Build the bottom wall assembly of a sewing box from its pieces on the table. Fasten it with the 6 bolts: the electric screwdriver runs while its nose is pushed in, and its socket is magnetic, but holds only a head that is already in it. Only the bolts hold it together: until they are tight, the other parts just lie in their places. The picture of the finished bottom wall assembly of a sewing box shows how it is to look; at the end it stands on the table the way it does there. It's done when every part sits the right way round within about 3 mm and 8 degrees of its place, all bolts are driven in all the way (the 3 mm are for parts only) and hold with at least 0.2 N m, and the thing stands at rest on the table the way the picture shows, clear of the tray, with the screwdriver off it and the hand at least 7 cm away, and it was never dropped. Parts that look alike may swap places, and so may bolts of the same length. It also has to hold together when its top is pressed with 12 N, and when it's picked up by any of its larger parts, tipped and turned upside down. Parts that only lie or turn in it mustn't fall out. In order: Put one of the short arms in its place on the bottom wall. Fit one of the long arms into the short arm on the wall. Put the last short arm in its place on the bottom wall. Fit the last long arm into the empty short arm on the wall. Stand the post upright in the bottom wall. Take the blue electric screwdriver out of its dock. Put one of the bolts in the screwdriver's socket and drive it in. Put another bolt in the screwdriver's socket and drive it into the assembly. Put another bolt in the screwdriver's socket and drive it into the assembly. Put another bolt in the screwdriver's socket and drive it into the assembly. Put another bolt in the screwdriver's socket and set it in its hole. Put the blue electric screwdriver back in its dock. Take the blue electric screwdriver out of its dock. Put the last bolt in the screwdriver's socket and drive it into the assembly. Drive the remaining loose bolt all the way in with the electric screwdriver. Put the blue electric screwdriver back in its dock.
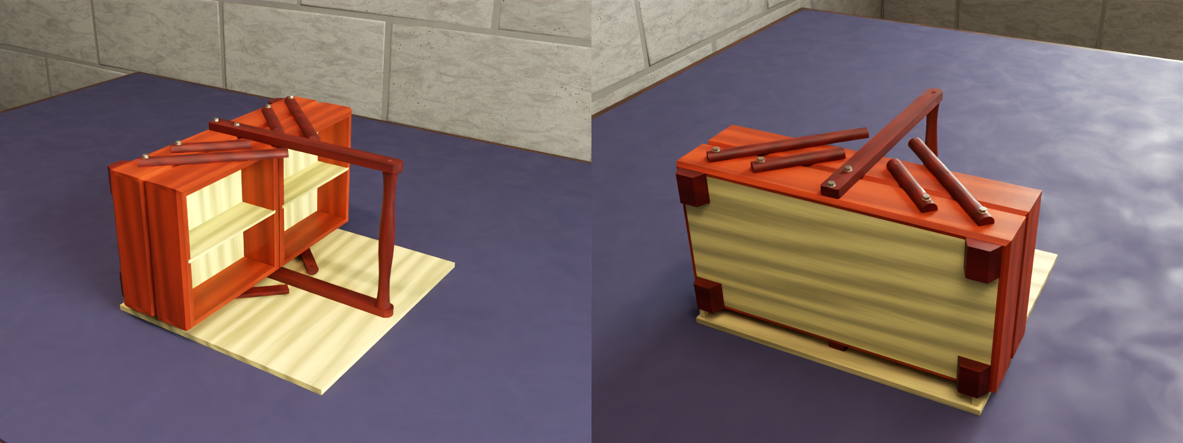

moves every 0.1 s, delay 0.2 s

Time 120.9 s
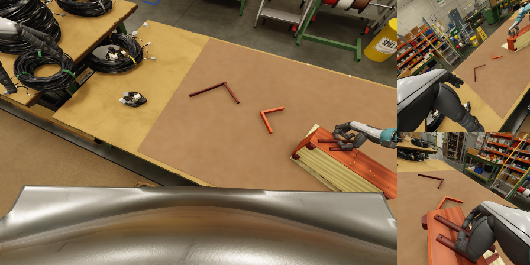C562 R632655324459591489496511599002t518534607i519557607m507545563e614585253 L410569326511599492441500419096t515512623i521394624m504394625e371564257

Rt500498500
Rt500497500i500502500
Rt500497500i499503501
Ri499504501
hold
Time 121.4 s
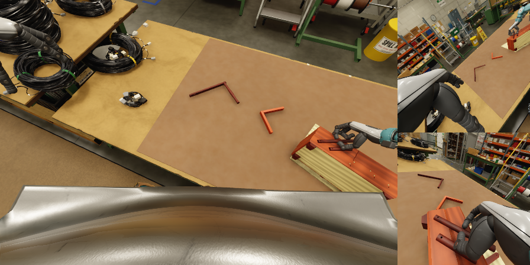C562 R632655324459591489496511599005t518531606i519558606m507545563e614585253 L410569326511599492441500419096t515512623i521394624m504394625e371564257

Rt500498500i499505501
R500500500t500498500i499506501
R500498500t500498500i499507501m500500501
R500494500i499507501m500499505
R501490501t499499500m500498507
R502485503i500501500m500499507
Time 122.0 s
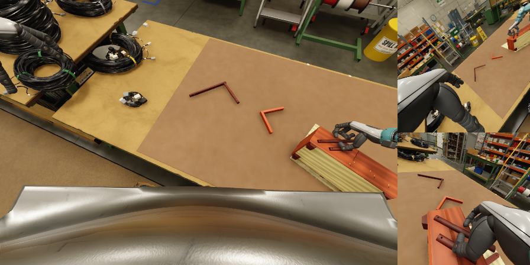C562 R632654324459591489496511599012t518528606i518565607m507545563e614585252 L410569326511599492441500419096t515512623i521394624m504394625e371564257

R503481507i500499500m500500506
R505481513500501501500
R507483520i500499500m500500503
R508488522
R508492521
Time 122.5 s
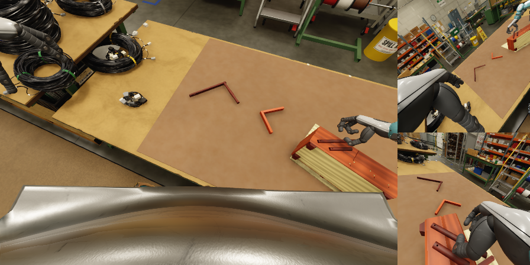C562 R633647327459590489497511599013t517527606i517567608m507543573e616582253 L410569326511599492441500419096t515512623i521394624m504394625e371564257

R506496515
R503498509
R502500504
hold
hold
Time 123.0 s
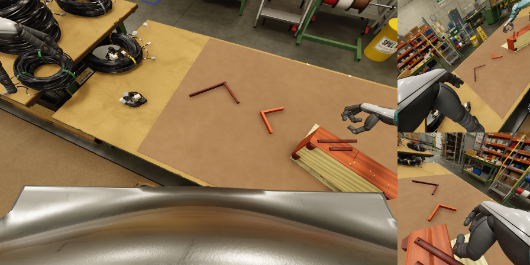C562 R637643336458590489497511599013t517527606i517567607m507543574e615577266 L410569326511599492441500419096t515512623i521394624m504394625e371564257

hold
hold
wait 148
B500497498
B499488491
B498476483
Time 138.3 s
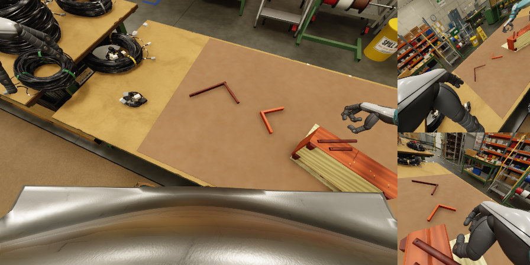C562 R637643336458590489497511599013t517527606i517567607m507543574e615577267 L410569326512599492441500419096t515512623i521394624m504394625e371564257

B497465475
B496455468
B495447461
B494442457
B494438455
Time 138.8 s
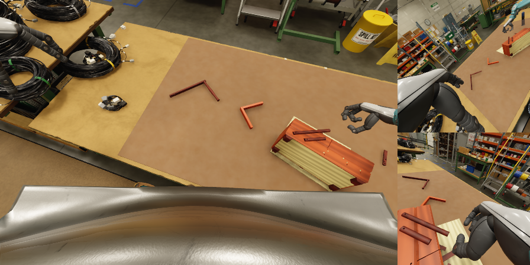C562 R637643336459590489497511599013t517527606i517567607m507543574e612577269 L410569326512599491441500419096t515512623i521394624m504394625e368564255

B493436454
B493437454
B494440456
B495446460
B495453465
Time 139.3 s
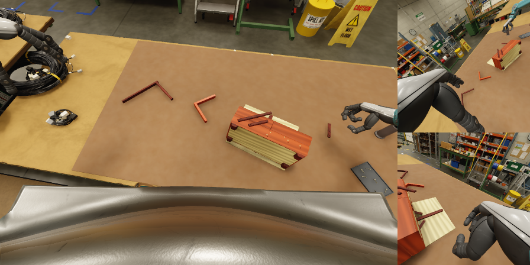C562 R637643336458590489497511599013t517527606i517567607m507543574e611577269 L410569325511599491441500419096t515512623i521394624m504394625e367564255

R498499500 B496461471
B498471479
B499483487
hold
hold
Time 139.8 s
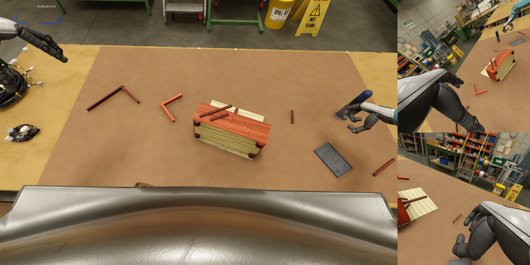C562 R636643336458590489497511599013t517527606i517567607m507543574e614577267 L410569325511599492441500419096t515512623i521394624m504394625e370564257

hold
hold
hold
hold
hold
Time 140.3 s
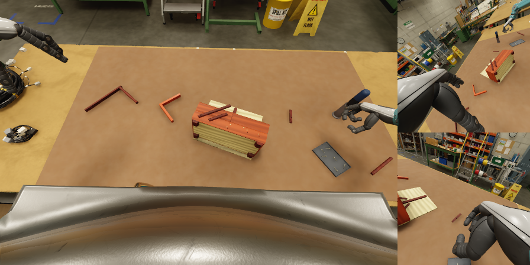C562 R637643336458590489497511599013t517527606i517567607m507543574e615577267 L410569326511599492441500419096t515512623i521394624m504394625e371564257

hold
hold
hold
hold
hold
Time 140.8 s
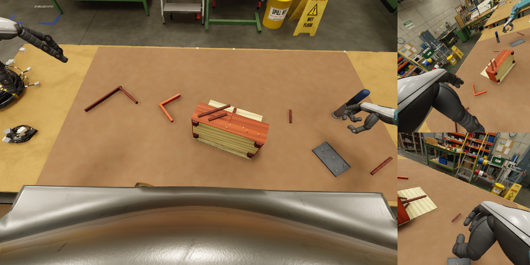C562 R637643336458590489497511599013t517527606i517567607m507543574e615577267 L410569326511599492441500419096t515512623i521394624m504394625e371564257

hold
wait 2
R500503500e499503500 L500503500
R500508500e499510501 L500508500
R500514500e499517500 L500514500e497509497
R500520500e499523500 L500520501e496513497
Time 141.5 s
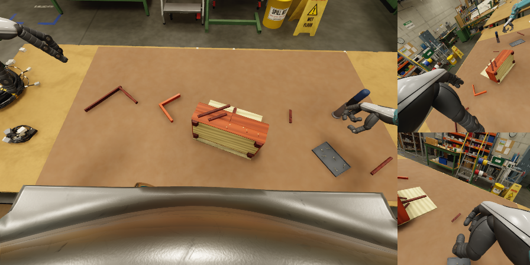C562 R637643336458590489497511599013t517527606i517567607m507543574e615577267 L410569326511599492441500419096t515512623i521394624m504394625e371564257

R500525500e499528500 L500525500e497519498
R500529500e500534499 L500529500e497526499
R500532501e501538498 L500532500e497530500
R500536500e502543498 L500534500e497534501
R500538500e503548497 L500537500e495536502
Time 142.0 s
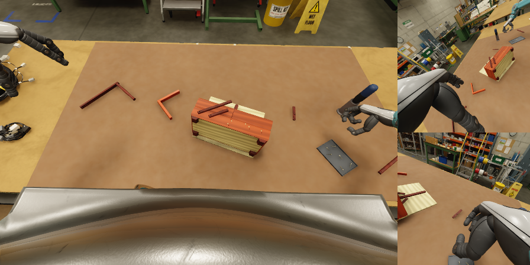C562 R637644334459590489498511599013t517527606i517567607m507543574e614581265 L410571324511599492441500419096t515512623i521394624m504394625e371565254

R501538501e506552495 L500537500e494538504
R502536502e509555494 L500536500e492539506
R502535502e510558493 L500534500e490539507
R503532502e512559492 L500531500e488537508
R503528503e514559491 L500527500500500500500e486534508
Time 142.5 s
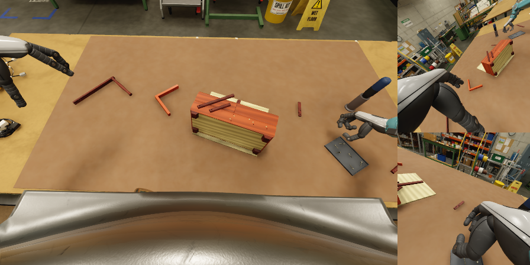C562 R636650332460591491499510600013t517527606i517567607m507543574e612583264 L410577322511599491441500419096t515512623i521394624m504394625e372569251

R503523503e514556490 L500522499e485530509
R503518503e514551490 L500517499e485525508
R503512503e514543491 L500511499e485518507
Re513534492 Le486510506
Re511524493 Le489505505
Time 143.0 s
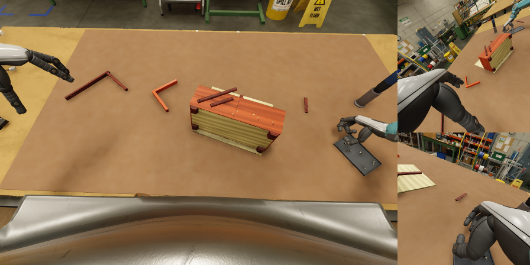C562 R636651328460591491499510600013t517527606i517567607m507543574e611585260 L410578318511599491441499419096t515512623i521394624m504394625e373570248

Re508515495
hold
hold
hold
hold
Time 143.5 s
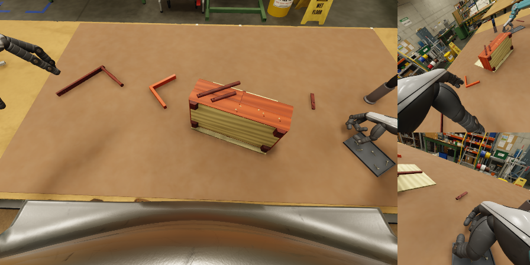C562 R637642326459590489497511599013t517527606i517567607m507543574e614583254 L410568315511599491441500419096t515512623i521394624m504394625e369563247

hold
hold
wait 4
R500500500
R500495501500503500500
R499489502500507500500
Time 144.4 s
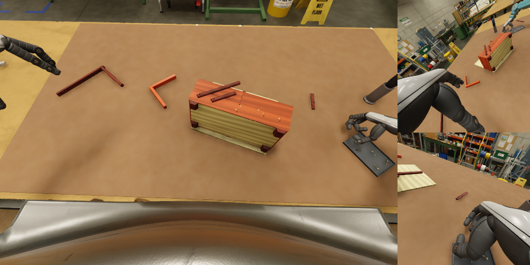C562 R637642326458590489497511599013t517527606i517567607m507543574e614583255 L410569315511599491441500419096t515512623i521394624m504394625e369563247

R500481504501512500500
R500475506501516500500
R500471507501518500500
R499470507501519500500
R499470508501519500500
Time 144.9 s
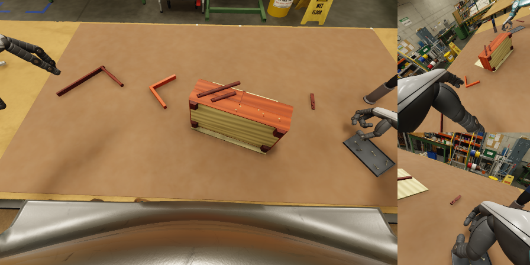C562 R637633328457590498516510598013t517527606i517567607m507543574e615585246 L410569315511599491441500419096t515512623i521394624m504394625e369563247

R499472509502519500500
R498477510501520500500
R497483511501520500500
R497489513501519500500
R497495515501519499500
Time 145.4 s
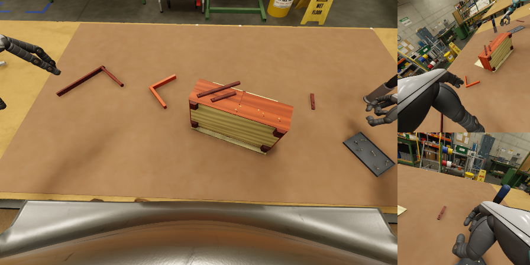C562 R636619333460591515550508587013t517527606i517567607m507543574e614587241 L410569315511599491441500419096t515512623i521394624m504394625e369563247

R496499516501520499500
R496499516501520499500
R496500516501519499500
R496500516501519499500
R496500516501519499500
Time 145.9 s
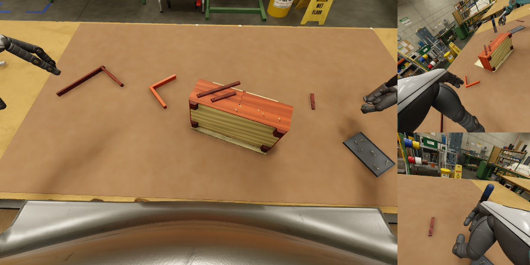C562 R635617342469591529577506564013t517527606i517567607m507543574e608592246 L410569315511599491441500419096t515512623i521394624m504394625e369563247

R496501516500519499500
R496501517500519499500
R495501517501520499500
R495504517501520498500
R496509516500519498500
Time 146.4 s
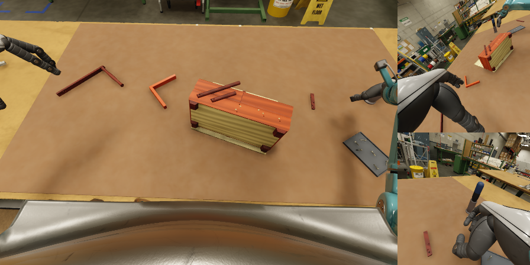C562 R633617350481591538593504537013t517527606i517567607m507543574e601595255 L410569315511599491441500419096t515512623i521394624m504394625e369563247

R496517516500519499500
R496525516500520499500
R496532515500519498500
R496535514500518498500
R496531511500514499500
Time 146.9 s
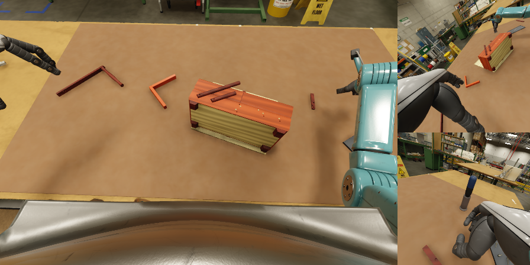C562 R632624359497591542600502502013t517527606i517567607m507543574e590596268 L410569315511599491441500419096t515512623i521394624m504394625e369563247

R497522507500510499500
R498512503
hold
hold
hold
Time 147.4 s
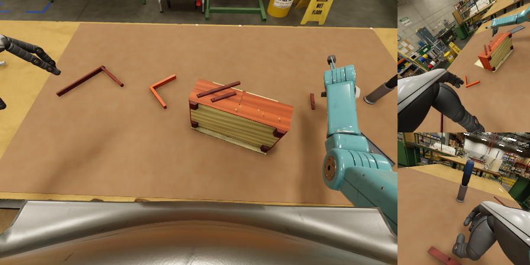C562 R630637364508591542598500480013t517527606i517567607m507543574e582593278 L410569315511599491441500419096t515512623i521394624m504394625e369563247

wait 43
B499499502
B496491512
B492479528
B488466545
B485457556
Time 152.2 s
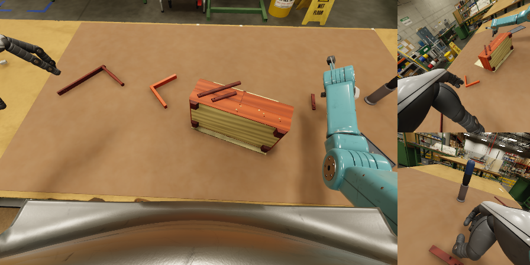C562 R631637363509591541598500480013t517527606i517567607m507543574e584594278 L410569315512599491441500419096t515512623i521394624m504394625e371563244

L501499499 B483454560
B484458555
B488467544
B493480528
B498493510
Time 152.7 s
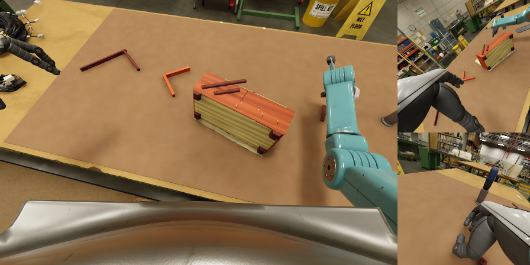C562 R630637364508591542598500480013t517527606i517567607m507543574e582594278 L410568315511599492441500419096t515512623i521394624m504394625e369563247

hold
hold
L500500500
hold
hold
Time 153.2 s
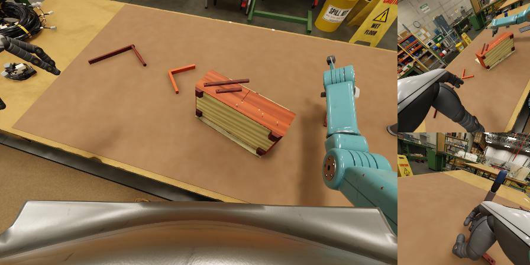C562 R630637363508591542598500480013t517527606i517567607m507543574e582593278 L410569315511599491441500419096t515512623i521394624m504394625e370563247

hold
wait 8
R500501500 L500501500
R500506500e489508503 L500506500
R500512500e481516506 L500512501
R499514500e479519507 L500514501
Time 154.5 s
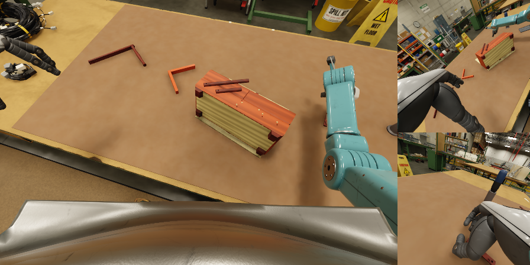C562 R631637364508591542598500480013t517527606i517567607m507543574e582593278 L410569315511599491441500419096t515512623i521394624m504394625e369563247

R500508501e481512507 L500508500
R500502500 Le498500498
Re493500503
hold
hold
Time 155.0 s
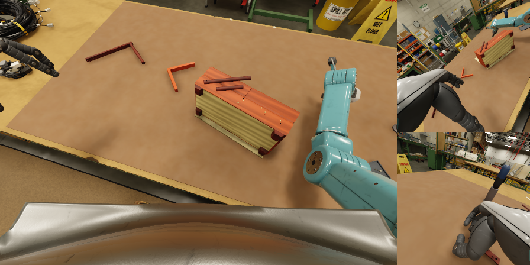C562 R630637362508591542598500480013t517527606i517567607m507543574e573595279 L410568313511599491441500419096t515512623i521394624m504394625e369563246

hold
hold
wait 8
R499499497497502501500t500503499i500497499m500500499
R498498493494504502500t501507498i501493498m500500497e504496504
R497496488490507503500t501513495i502489495e507494506
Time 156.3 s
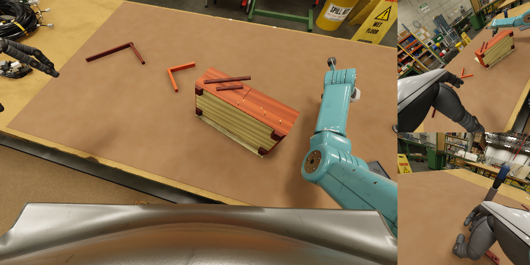C562 R630637362508591541598500480013t517527606i517567607m507543574e572595280 L410569313511599491441500419096t515512623i521394624m504394625e369563245

R498497483487509504500t501513495i502488495m500500497e509491509
R497500481485510505500t501513495i502489495m500500497
R498503481485511505500i501493498m500500497
R499507481485511506500t501506498m500500497
R501509482486510506500t501504499i501496500m500500497
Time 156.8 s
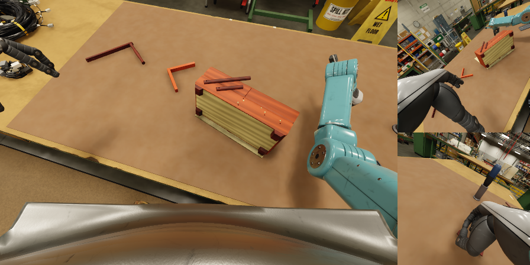C562 R629636354507597523595501467000t518541602i520554602m507543570e575592283 L410569314511599491441500419096t515512623i521394624m504394625e369563245

R501508485489507505500t500493504i499506505m499500506
R500506490493505503500t499493503
R500503495i499505503
R500501498499501501500i499502500
hold
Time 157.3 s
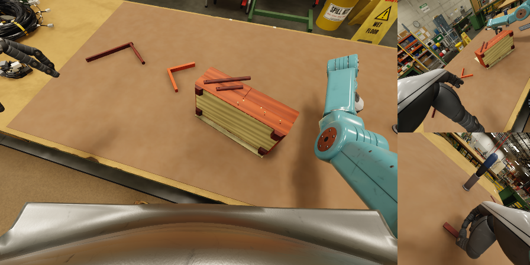C562 R629640345501600502588500453000t518538605i519558608m506543572e577585289 L410569313511599491441500419096t515512623i521394624m504394625e369563245

hold
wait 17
R498503501
R496508502499499500500
R495511503
R497510502
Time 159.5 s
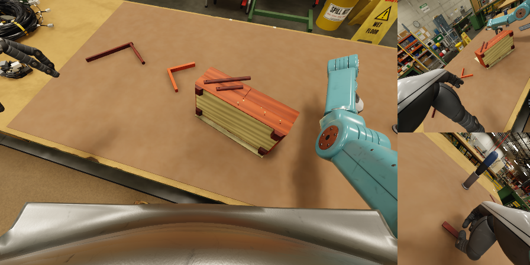C562 R629641345500600501588500452001t517535606i518560608m506543574e578584289 L410569314511599491441500419096t515512623i521394624m504394625e369563245

R499508501
hold
hold
hold
hold
